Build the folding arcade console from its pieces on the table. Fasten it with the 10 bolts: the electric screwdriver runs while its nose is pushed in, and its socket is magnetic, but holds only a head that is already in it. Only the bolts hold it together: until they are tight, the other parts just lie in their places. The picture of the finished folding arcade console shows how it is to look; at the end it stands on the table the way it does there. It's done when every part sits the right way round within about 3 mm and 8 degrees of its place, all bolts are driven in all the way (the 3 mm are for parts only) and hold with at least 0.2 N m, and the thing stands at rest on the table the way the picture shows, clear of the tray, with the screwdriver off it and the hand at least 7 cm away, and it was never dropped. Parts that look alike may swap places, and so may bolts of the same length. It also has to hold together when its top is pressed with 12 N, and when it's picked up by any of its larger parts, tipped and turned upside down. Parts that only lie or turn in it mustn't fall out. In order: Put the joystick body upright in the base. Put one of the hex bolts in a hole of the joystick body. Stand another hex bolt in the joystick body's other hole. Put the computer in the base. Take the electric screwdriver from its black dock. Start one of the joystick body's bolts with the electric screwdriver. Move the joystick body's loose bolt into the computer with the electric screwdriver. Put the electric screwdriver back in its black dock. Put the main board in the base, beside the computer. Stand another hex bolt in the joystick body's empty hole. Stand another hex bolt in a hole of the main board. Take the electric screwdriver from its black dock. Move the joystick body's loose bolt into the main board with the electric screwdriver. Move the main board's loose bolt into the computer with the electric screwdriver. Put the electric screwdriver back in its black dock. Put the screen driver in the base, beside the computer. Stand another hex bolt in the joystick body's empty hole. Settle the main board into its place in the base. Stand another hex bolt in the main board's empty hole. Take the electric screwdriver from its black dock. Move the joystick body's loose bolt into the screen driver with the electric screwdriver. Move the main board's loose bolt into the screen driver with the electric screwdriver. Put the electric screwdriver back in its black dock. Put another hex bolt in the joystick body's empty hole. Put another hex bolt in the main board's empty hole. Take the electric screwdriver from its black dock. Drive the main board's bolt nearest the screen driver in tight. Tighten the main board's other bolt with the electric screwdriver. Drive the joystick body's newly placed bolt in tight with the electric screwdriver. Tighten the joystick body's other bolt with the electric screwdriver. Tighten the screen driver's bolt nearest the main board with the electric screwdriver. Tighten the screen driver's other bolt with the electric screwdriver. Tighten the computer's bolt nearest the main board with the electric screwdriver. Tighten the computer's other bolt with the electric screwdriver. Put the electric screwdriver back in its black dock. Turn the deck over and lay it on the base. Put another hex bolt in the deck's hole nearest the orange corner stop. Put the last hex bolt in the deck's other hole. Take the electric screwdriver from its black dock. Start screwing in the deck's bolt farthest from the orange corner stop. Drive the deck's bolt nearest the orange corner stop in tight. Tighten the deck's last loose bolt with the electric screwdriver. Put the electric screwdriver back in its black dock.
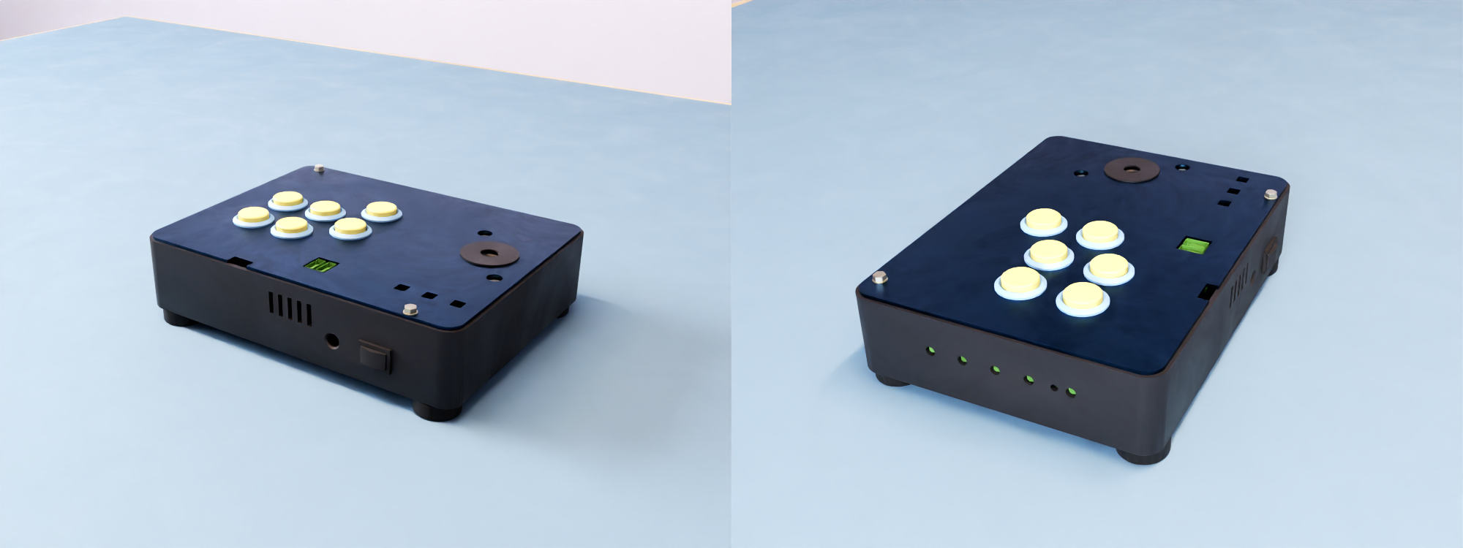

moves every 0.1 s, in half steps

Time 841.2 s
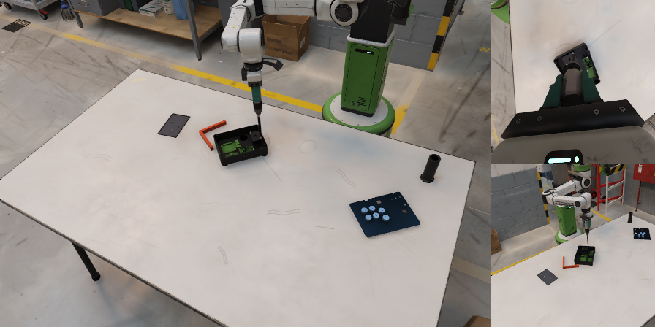C546 R493719543501600500495500400033e495665625

R501502502500540500500
R501500502501540502500
R501500502501540502500
R500500500500540500500
